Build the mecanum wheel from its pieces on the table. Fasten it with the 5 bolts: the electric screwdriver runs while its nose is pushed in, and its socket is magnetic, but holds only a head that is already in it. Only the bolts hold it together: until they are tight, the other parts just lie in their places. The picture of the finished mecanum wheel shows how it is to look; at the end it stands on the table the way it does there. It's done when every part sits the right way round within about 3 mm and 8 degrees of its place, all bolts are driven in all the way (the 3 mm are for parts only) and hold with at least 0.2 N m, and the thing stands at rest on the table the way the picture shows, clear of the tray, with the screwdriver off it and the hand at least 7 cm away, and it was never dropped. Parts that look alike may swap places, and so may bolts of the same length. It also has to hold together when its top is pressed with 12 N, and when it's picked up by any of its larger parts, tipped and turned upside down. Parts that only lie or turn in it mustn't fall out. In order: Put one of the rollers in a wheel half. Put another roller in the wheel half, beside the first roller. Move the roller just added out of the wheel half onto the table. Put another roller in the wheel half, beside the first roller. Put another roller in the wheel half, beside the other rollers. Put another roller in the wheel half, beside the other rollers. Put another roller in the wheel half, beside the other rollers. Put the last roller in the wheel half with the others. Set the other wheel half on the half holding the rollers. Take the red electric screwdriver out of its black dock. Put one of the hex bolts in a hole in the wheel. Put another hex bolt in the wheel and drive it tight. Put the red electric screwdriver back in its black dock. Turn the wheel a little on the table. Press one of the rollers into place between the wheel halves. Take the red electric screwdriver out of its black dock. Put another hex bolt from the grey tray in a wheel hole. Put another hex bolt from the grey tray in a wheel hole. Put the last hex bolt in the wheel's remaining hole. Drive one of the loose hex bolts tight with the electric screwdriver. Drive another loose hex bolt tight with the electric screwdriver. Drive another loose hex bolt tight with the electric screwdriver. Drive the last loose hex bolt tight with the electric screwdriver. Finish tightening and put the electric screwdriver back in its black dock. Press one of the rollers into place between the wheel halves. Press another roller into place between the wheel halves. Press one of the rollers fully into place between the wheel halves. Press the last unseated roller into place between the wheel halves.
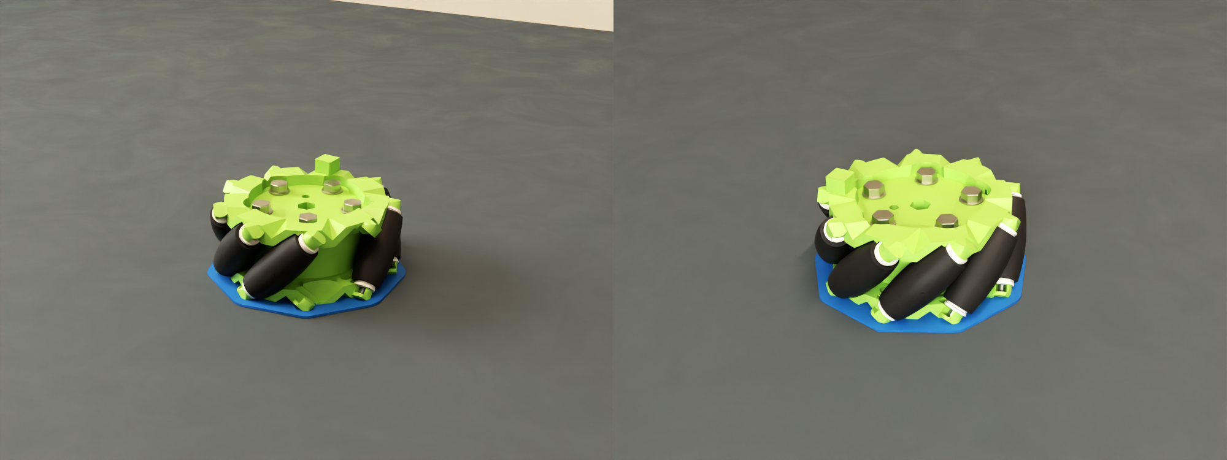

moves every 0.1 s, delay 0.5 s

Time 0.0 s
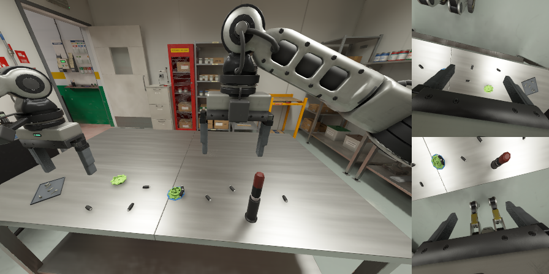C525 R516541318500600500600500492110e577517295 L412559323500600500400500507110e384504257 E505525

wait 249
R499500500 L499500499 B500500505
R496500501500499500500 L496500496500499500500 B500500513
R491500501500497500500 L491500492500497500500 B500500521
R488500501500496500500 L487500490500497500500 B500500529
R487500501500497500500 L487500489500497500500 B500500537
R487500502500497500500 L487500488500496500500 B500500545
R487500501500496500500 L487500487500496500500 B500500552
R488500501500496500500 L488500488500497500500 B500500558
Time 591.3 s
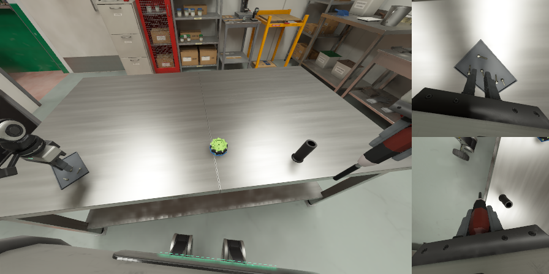C550 R597561294500600500449500586030e632526233 L366622312500600500400500508018e373531250 E505550

L500507500500498500500
hold
L500502500
hold
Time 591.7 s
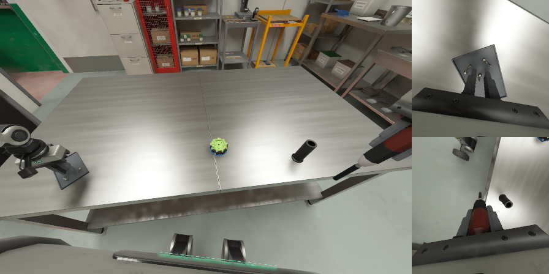C550 R597561294500600500449500586030e632526233 L365627311500600500405500469018e373532251 E505550

hold
hold
hold
hold
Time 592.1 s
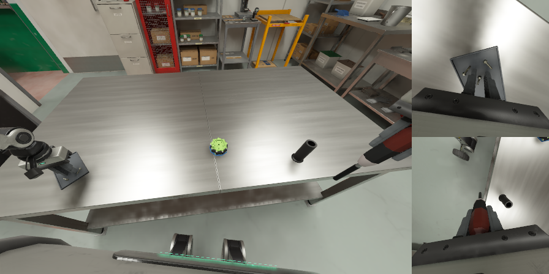C550 R597561294500600500449500586030e632526233 L365629311500600500406500465018e373533253 E505550

hold
hold
hold
L500501499
L499502499
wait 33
L500502499500500500482
hold
L500501500
hold
hold
hold
hold
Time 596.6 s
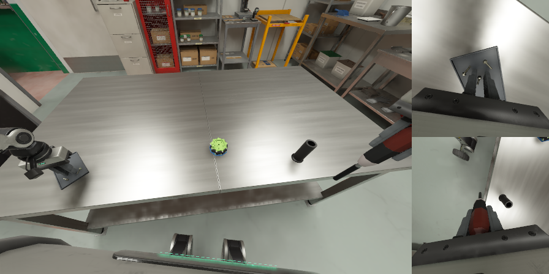C550 R597561294500600500449500586030e632526234 L365629311500600500406500465008e373533253 E505550

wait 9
L500500500
L500496500
L500491500
L502483499500499500500
L505478500499498499500
L514478501496494498500
L525482502494490497500
L538489502491487496500
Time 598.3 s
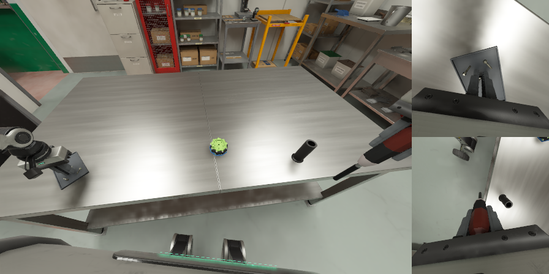C550 R597561294500600500449500586030e632526233 L365628311500600500406500466008e373532252 E505550

L547495502489484494500
L551498503488481493500e505503523
L552498504489481492500
L552498504490481491500
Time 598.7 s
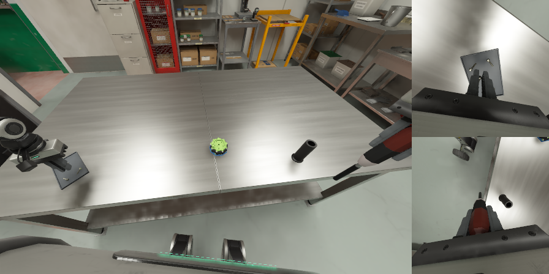C550 R597561294500600500449500586030e632526234 L370619311502600497409500459008e373531249 E505550

L553499503490481490500e506504519
L555498504491481489500
L556497506492481489500
L555498506492480488500
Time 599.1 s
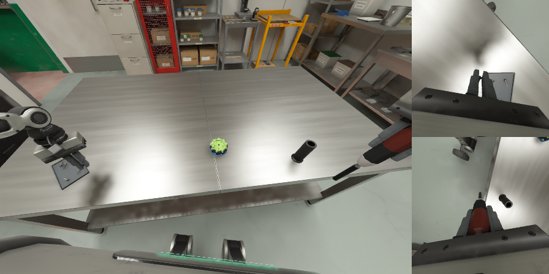C550 R597562294500600500449500586030e632526233 L389618313513598483421500438008e374533256 E505550

L554498507493480488500e506504514
L553498507494481487500
L553498508495481487500
L553497508496480487500
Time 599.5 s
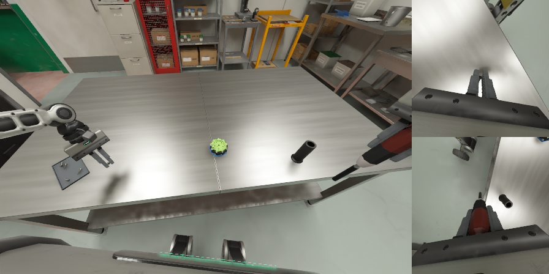C550 R597562294500600500449500586030e632526233 L416617315536590476445500417008e377535266 E505550

L553496508497481486500
L552496508499481486500
L551496509500480486500
L551496510500480486500e506510507
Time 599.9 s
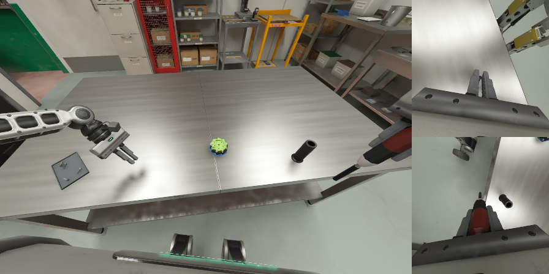C550 R597561294500600500449500586030e632526233 L439615318558579481471498404008e380537271 E505550

L552496511501481486500
L552496511502481487500
L551496511503480487500
L549495512505480487500
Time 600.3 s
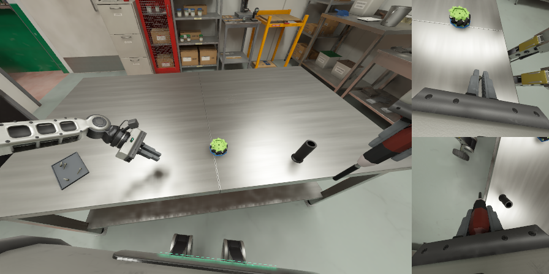C550 R597561294500600500449500586030e632526233 L459614321574567495495498400008e381541273 E505550

L549495511506480487500
L550495511506480487500
L550494510507480488500e533549501
L548496510508481489500
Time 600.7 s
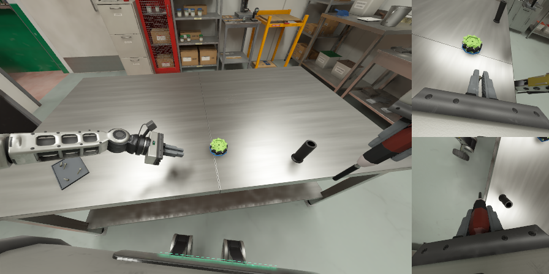C550 R597562294500600500449500586030e632526233 L481612326584551518523497403008e385547277 E505550

L544497510509482490500
L536500509507485492500
L527503506506488494500
L515505504504493497500
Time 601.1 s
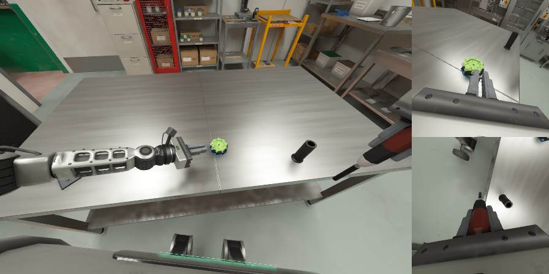C550 R597561294500600500449500586030e632526233 L506610331582531549552496415008e398568279 E505550

L506505501502497499500
L501502501
hold
L500500500
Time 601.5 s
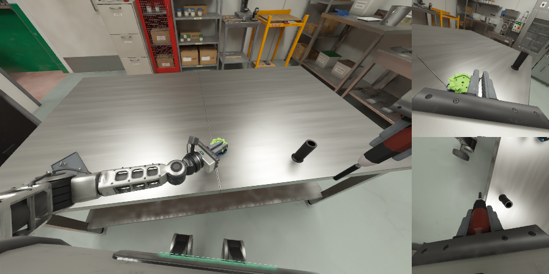C550 R597561294500600500449500586030e632526233 L522610335572515568569496428008e415585275 E505550

hold
hold
hold
hold
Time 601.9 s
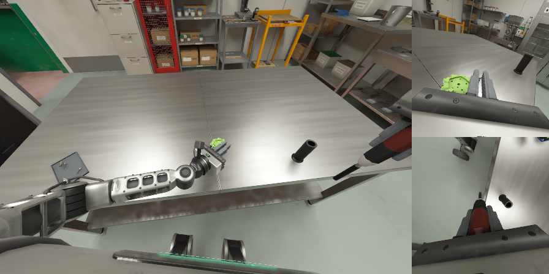C550 R597561294500600500449500586030e632526233 L523611335570513570571497430008e418588274 E505550

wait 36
L499500503
L498501507
L496501514
L494501520
L493502523
L494503522500499500500
L496505516
L498507509
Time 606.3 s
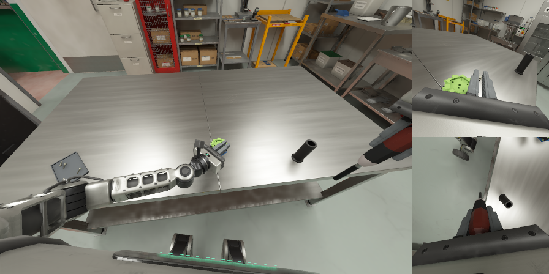C550 R597561294500600500449500586030e632526233 L523611337570514570571497430008e418588274 E505550

L499507503
L499505500
L499503500
hold
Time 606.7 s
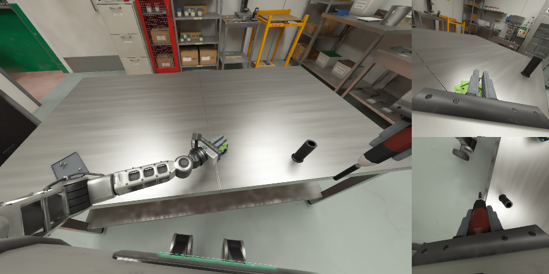C550 R597561294500600500449500586030e632526233 L520612346570513570571497430008e419587276 E505550

hold
hold
hold
hold
